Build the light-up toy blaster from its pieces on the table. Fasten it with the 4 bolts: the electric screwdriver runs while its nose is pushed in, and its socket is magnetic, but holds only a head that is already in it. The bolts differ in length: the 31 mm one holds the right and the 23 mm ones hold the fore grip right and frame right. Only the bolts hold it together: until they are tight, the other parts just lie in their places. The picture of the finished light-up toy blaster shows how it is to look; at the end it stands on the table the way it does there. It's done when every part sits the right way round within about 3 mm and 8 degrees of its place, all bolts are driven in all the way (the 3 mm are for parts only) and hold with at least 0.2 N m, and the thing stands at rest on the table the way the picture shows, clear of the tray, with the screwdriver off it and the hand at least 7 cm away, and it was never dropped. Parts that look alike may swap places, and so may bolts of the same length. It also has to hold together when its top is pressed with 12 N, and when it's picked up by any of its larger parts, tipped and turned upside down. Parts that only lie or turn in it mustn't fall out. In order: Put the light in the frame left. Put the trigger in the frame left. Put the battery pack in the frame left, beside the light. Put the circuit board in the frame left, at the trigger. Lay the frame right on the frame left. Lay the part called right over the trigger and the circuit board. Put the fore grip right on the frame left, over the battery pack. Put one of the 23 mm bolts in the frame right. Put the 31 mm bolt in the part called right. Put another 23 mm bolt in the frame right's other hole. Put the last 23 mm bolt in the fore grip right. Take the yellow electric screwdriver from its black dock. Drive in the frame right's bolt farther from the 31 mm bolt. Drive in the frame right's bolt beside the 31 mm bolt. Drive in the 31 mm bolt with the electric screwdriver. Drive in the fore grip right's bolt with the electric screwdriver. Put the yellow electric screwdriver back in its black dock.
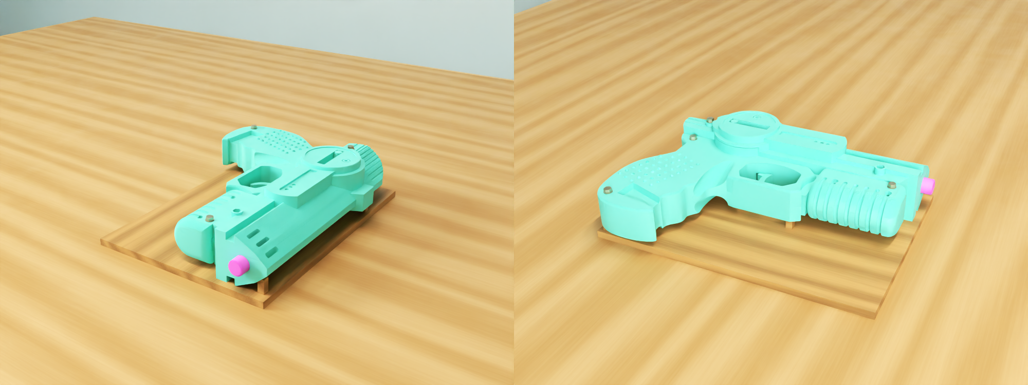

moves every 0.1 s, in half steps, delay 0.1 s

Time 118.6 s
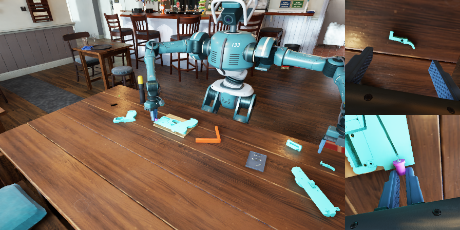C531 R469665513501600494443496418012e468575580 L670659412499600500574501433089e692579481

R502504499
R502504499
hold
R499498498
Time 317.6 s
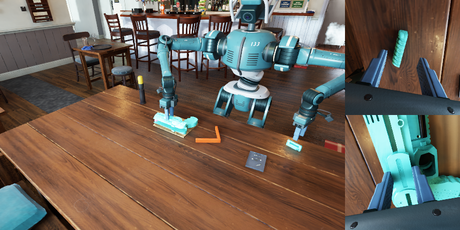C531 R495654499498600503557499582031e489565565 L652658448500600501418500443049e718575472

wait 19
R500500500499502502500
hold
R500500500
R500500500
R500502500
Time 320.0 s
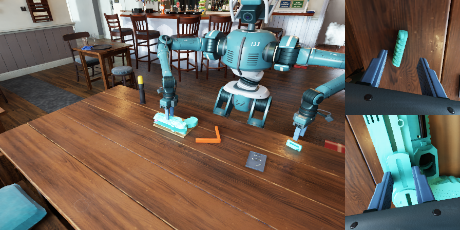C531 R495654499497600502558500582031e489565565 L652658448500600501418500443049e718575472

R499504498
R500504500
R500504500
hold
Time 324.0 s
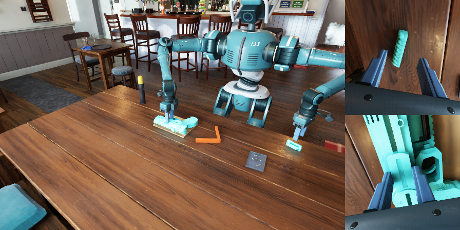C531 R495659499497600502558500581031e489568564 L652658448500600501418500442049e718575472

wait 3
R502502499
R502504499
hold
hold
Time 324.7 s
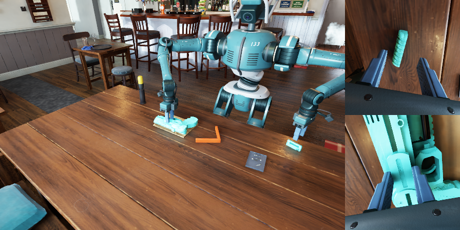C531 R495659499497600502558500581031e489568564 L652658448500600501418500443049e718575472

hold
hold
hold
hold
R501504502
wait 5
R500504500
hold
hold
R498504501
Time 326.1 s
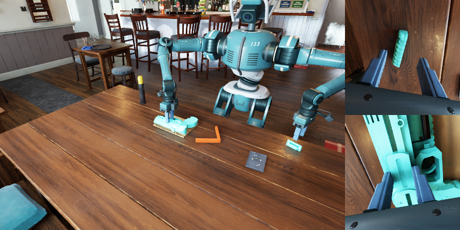C531 R495659499498600502558500582031e489568564 L652658448500600501418500443049e718575472

R499504502
hold
R501504504
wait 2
R502504501
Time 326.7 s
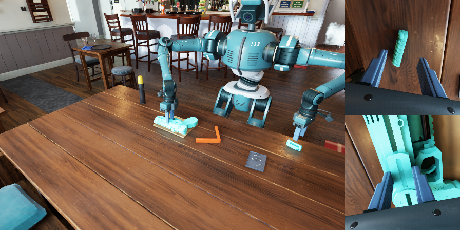C531 R495659499497600501558501581031e489568564 L652658448500600501418500442049e718575472

R504504501
hold
R502504499
R501504498
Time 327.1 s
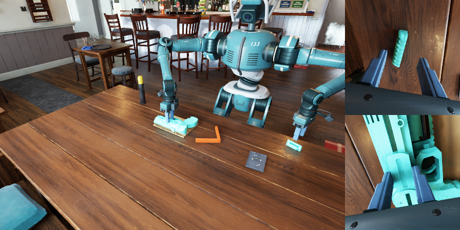C531 R495659499497600502558501581031e489568564 L652658448500600501418500443049e718575472

R501504496
hold
R497504497
hold
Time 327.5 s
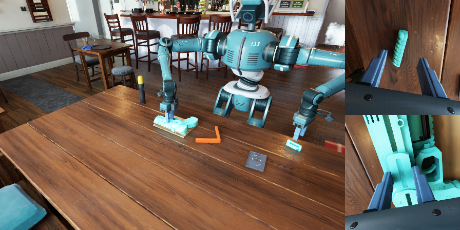C531 R495659499497600502558500582031e489568563 L652658448500600501418500443049e718575472

hold
R496502499
R494502502
hold
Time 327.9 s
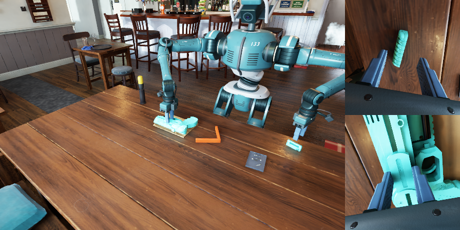C531 R495659499498600502558499582031e489568563 L652658448500600501418500442049e718575472

R497504503
R497504505
hold
R499502504
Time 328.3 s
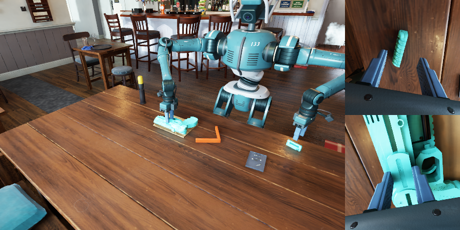C531 R495659499498600501558500581031e489568564 L652658448500600501418500442049e718575472

R502504506
R503504503
hold
R499502502
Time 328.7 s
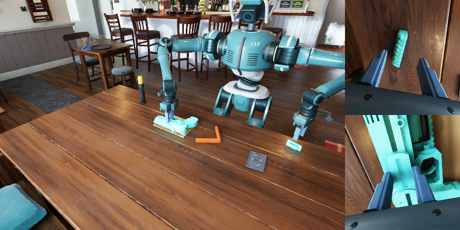C531 R495659499497600501558500582031e489568564 L652658448500600501418500442049e718575472

R499502502
R498502501
R498504501501500502500
R500504500
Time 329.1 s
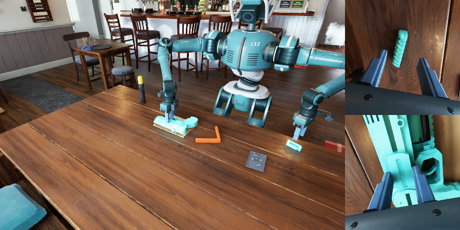C531 R495660499497600502558500582031e489568564 L652658448500600501418500443049e718575472

R500506500
hold
R500506500500500500500
hold
R500504500
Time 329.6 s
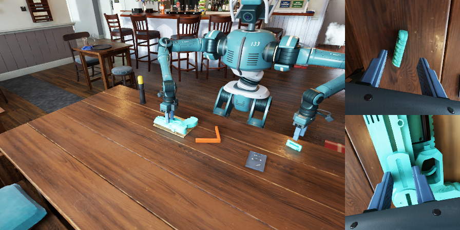C531 R495660499497600502558500582031e489568564 L652658448500600501418500443049e718575472

R500504500499500498500
hold
R502502499
hold
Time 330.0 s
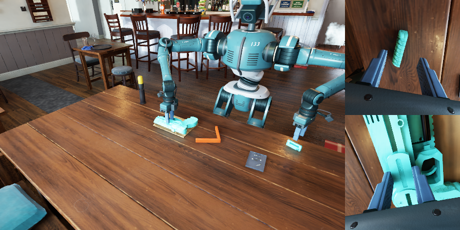C531 R495660499497600502558500582031e489568564 L652658448500600501418500443049e718575472

R498504499
R498504501
R501502502
hold
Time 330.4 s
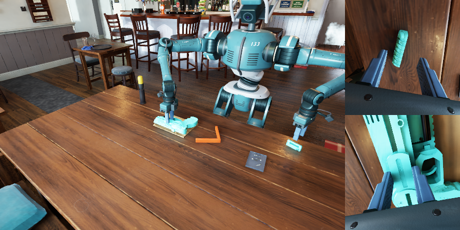C531 R495660499497600502558500582031e489568564 L652658448500600501418500443049e718575472

R501504504
hold
R502504501502500499500
R504504501
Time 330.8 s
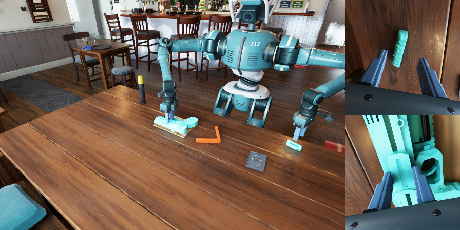C531 R495660499497600501558500582031e489568564 L652658448500600501418500442049e718575472

hold
hold
R504504499
R501504498
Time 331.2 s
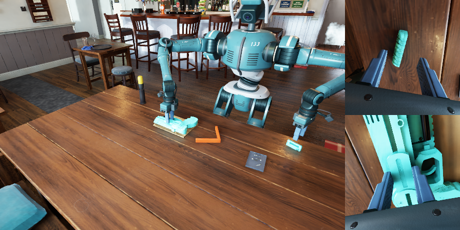C531 R495660499497600502558500582031e489568564 L652658448500600501418500443049e718575472

hold
R499504498
R495502497
R496504499
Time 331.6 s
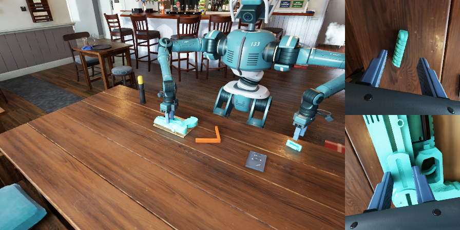C531 R495660499498600502558500582031e489569564 L652658448500600501418500443049e718575472

R494504502
hold
R495502503
R493502504
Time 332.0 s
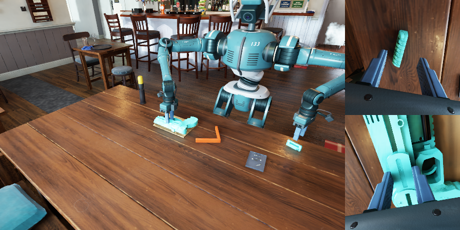C531 R495660499498600502558500581031e489569564 L652658448500600501418500442049e718575472

R493504506
R495504505
R498504507
R499504504500502500500
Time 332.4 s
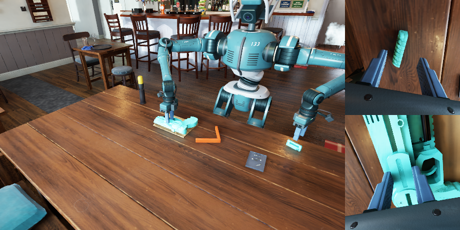C531 R495660499498600502558500582031e489569564 L652658448500600501418500442049e718575472

R501504504
R501504502
R502504501
R502504499502498499500
R502504499502496499500
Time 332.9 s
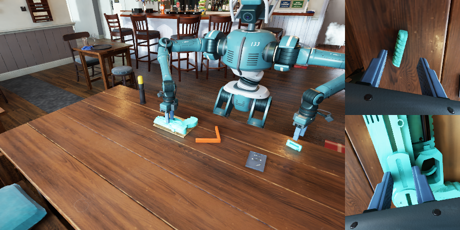C531 R495660499498600501558500582031e489569564 L652658448500600501418500443049e718575472

hold
R500504500500496500500
R502504499
R504504499
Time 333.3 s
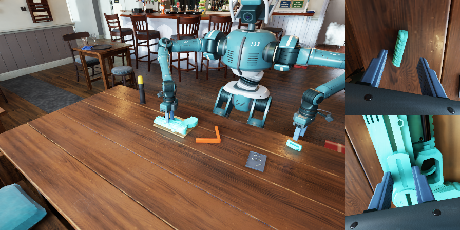C531 R495660499498600502557500582031e489569564 L652658448500600501418500443049e718575472

R504504501
R504504499
R506504498
R508502498
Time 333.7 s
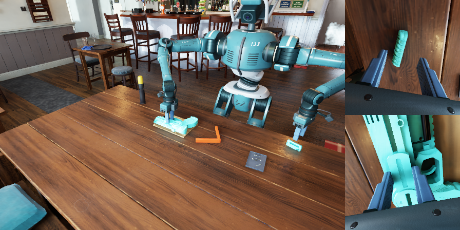C531 R495660499497600502557500582031e489569564 L652658448500600501418500443049e718575472

R509502495
R500500500500500500500
hold
hold
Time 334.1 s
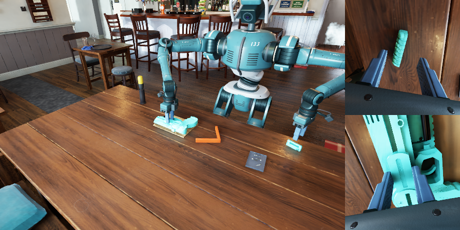C531 R495660499497600502557500582031e489569564 L652658448500600501418500442049e718575472

hold
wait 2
R500500500500500500514
R500500500500500500508
hold
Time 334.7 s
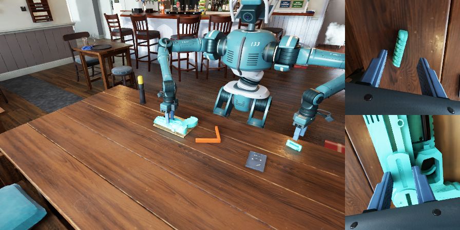C531 R495660499497600502557500582036e489569564 L652658448500600501418500442049e718575472

hold
R500498500
R500494500
R500484500
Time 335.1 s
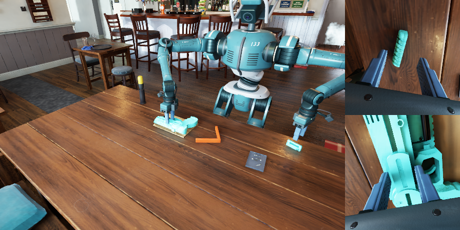C531 R495660499497600502557500582039e489569564 L652658448500600501418500442049e718575472

R500470500
R500454500
R502444499
R500444500
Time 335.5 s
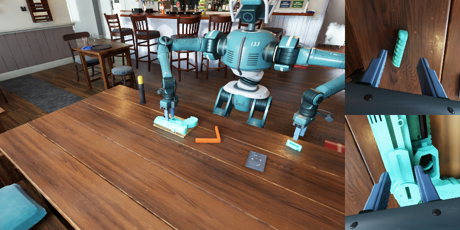C531 R495654499497600502557500582039e488566566 L652658448500600501418500442049e718575472

R500458500
R500474500
hold
R500498500
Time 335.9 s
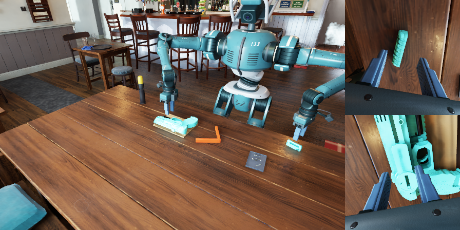C531 R495645499497600502557500582039e488562568 L652658448500600501418500442049e718575472

hold
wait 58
L500500500500500500479
L501504502
L501508504
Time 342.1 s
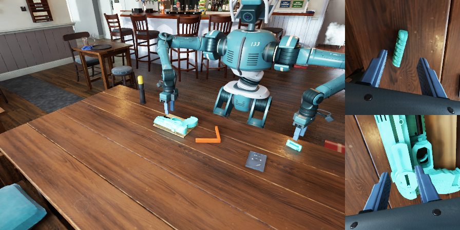C531 R495644499497600502557500582039e488562568 L652658448500600501418500443049e718575472

L500516506
L500522508
L502526508
L502526506500502500500
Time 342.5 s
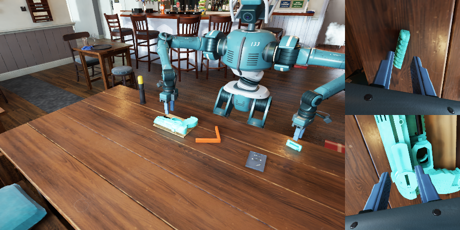C531 R495644499497600502557500582039e488562568 L652661449500600501418500443028e718575471

L501520502
L501514502
L500508500
hold
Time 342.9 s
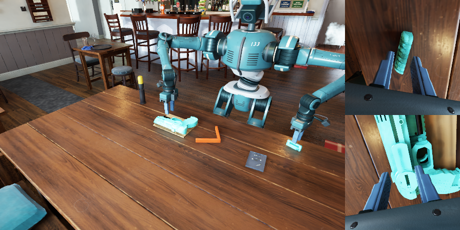C531 R495644499497600502557500582039e488562568 L652666450500600501418500443028e716575469

hold
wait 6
L500502500
L500504500
L500510500
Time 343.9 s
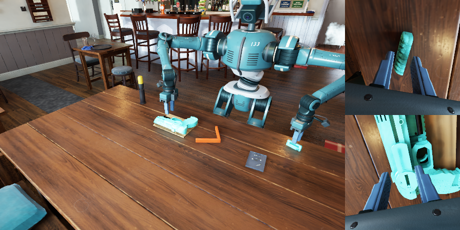C531 R495644499497600502557500582039e488562568 L652666450500600501418500443028e716575469

L500516500
L500520500
L502524499
L500524500
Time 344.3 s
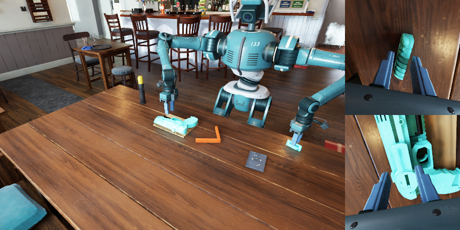C531 R495644499497600502557500582039e488562568 L652669450500600501418500443028e715575468

L500522500
L500518500
L500512500
L500506500
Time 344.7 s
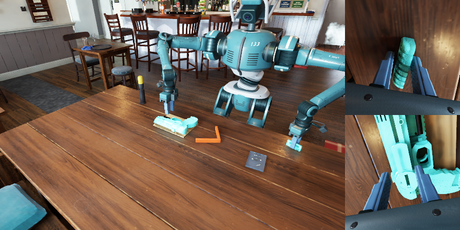C531 R495644499497600502557500582039e488562568 L652674450500600501418500443028e713576466

hold
hold
L500500500500500500473
hold
hold
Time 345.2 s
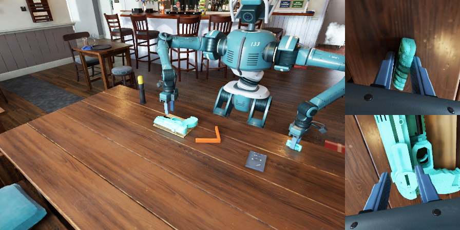C531 R495644499497600502557500582039e488562568 L652674450500600501418500443021e713576466

hold
hold
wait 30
R500500500500500500540
R504498499498498499540 L500494500
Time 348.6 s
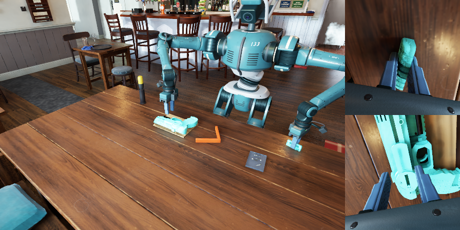C531 R495644499497600502557500582039e488562568 L652674450500600501418500443016e713576466

R512494497495496497540 L500488500
R525488491490492494538 L498474501500498500500
R538482486483488492500 L494460502501496502500
R551478482477484490500 L484454502499492504500
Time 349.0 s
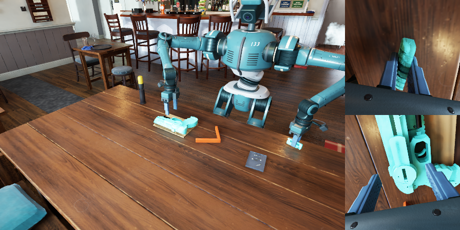C531 R499643498500600496554503584075e488562570 L652670450500600501418500442016e714576467

R561474479472482489500 L472458505500486508500
R567470478472480487500e497498526 L459466509501480512500
R568468475470480487500 L447474510500474516500
R568466475468480490500 L438482515501468520500
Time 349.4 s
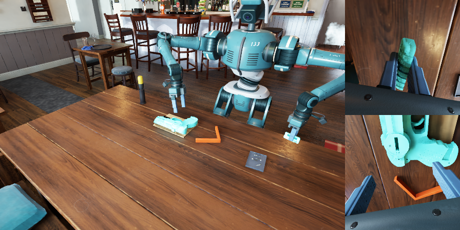C531 R511637494510597478543516589090e487562575 L645662451493600500426495433016e716575469

R568468477468480490500 L436486515503466520500
R568466477469482492500 L436486515506468521500
R566466476467482492500 L435484513506468521500
R567466478467482492500 L435484513506468521500
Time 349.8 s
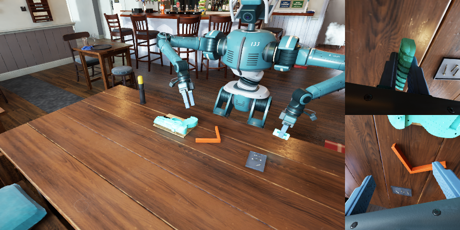C531 R525630489520589458532535588090e486563579 L631659454478598499445487417016e713575466

R567466480467482492500e499504504 L435484513508468521500
R564472476467484494500 L435484513510468520500
R559480474470486498500 L435484513510470520500
R551494474479490497500 L437484513510470522500
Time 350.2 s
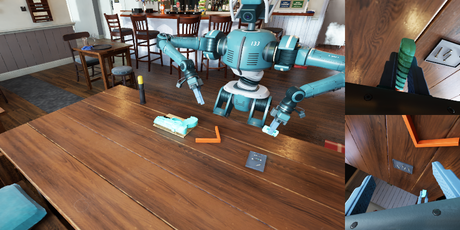C531 R539624485530575442523554581090e486564580 L617655457464593498468486406016e709575461

R538504473485494498500 L437484513512470522500e473500476
R525510477 L435484513514470521500
R514512482 L435482511514470521500
R506510490 L435482513516472521500
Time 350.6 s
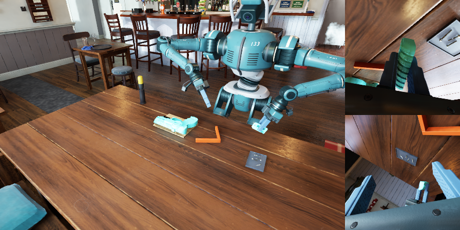C531 R546625479533570436520561577090e487567574 L603652459451587497491492401016e702576456

L438484515516472522500
L437484513518472522500
R500500500 L438482515518472522500
L437480513518474522500
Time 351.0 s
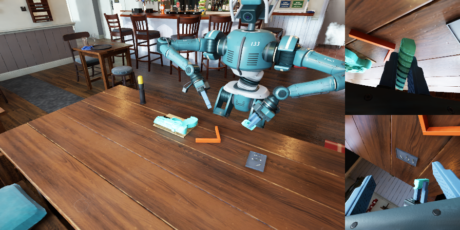C531 R547626479533570436520561577090e487568573 L589648462439579496512504401016e696579451

L438482515520476521500e464520483
Re500494500 L437482513522476521500
L437480513522476521500
L439480512523476523500
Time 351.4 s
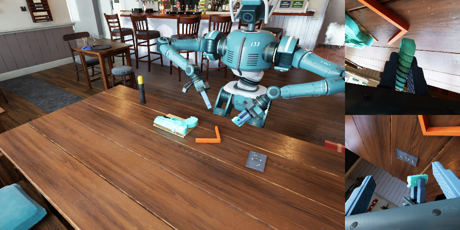C531 R546626479533570436520561577090e487568573 L576644464428570496527522406016e688584448

L440480514523478523500
L440480514525480522500
L437480513525480522500
L437482513527480522500
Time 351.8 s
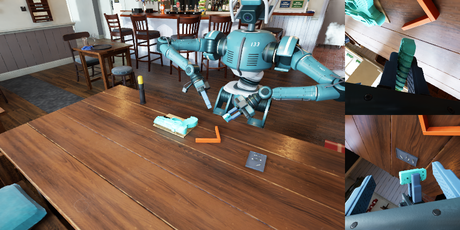C531 R547626479533570436520561577090e487568572 L561639467418557494537545419016e678595447

L438482515527482522500
L443484513524484520500e468566521
L451486511522486519500e472568528
L463488508516490514500e478558527
